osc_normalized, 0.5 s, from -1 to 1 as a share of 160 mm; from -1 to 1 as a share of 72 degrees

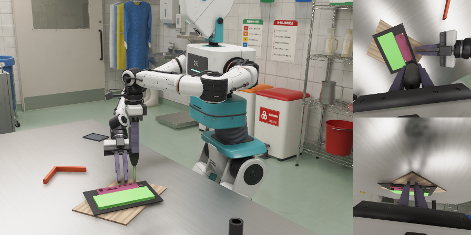R 522 171 783, 14 76 -64, -98 18 0, 14. L 484 213 921, 0 0 -100, -14 -99 0, 38. Base. Camera 831 1484 1400, -36 -89 -27, -93 37 1

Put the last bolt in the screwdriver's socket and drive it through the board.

[0.000, 0.000, 0.000, 0.000, 0.000, 0.000, 0.77, 0.006, -0.005, 0.316, 0.000, 0.000, 0.000, 0.56, 0.000, 0.000, 0.000]
